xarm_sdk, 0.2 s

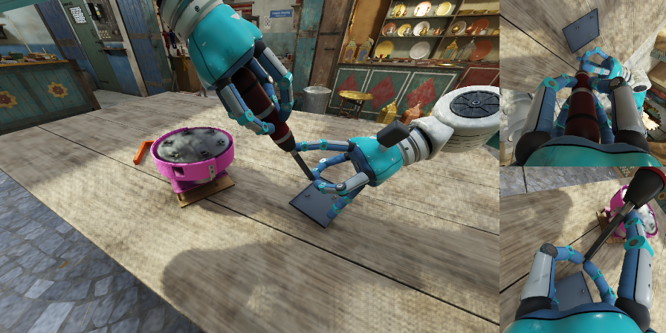R 399 -74 119, -10 84 -54, 98 1 -17, 6, tips 0 -9 111, 75 0 122, 0 10 111, -85 0 118. L 392 10 236, 7 -61 -79, 94 -21 25, 23, tips 0 18 122, 19 0 122, 0 -18 122, -16 0 122. Base. Head 7 37. Camera 163 11 321, 80 10 -60, 13 -99 0
right.set_servo_cartesian([398.9, -74.1, 118.6, -161.9, -55.7, 75.4])
right.set_gripper_position(38)
right.move_thumb(0.0, -9.2, 110.9)
right.move_index(75.5, 0.0, 122.1)
right.move_middle(0.0, 9.9, 110.8)
right.move_ring(-84.6, 0.0, 117.8)
left.set_servo_cartesian([391.9, 9.7, 236.0, 162.6, 33.9, 67.3])
left.set_gripper_position(154)
left.move_thumb(0.0, 18.5, 122.1)
left.move_index(19.5, 0.0, 122.4)
left.move_middle(0.0, -17.8, 122.0)
left.move_ring(-16.2, 0.0, 122.4)
base.move(0.0, 0.0, 0.0)
head.move(7.2, 36.7)

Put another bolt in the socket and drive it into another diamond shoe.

right.set_servo_cartesian([398.8, -75.2, 119.0, -161.9, -55.7, 75.4])
right.set_gripper_position(37)
right.move_thumb(0.0, -8.8, 110.8)
right.move_index(75.4, 0.0, 122.2)
right.move_middle(0.0, 9.1, 110.8)
right.move_ring(-84.8, 0.0, 118.0)
left.set_servo_cartesian([392.0, 9.7, 236.8, 162.5, 33.9, 67.2])
left.set_gripper_position(52)
left.move_thumb(1.0, -5.5, 107.1)
left.move_index(-16.6, -1.0, 96.4)
left.move_middle(7.0, 15.2, 98.0)
left.move_ring(13.8, -1.0, 102.4)
base.move(-0.1, 0.0, 0.0)
head.move(7.1, 36.7)
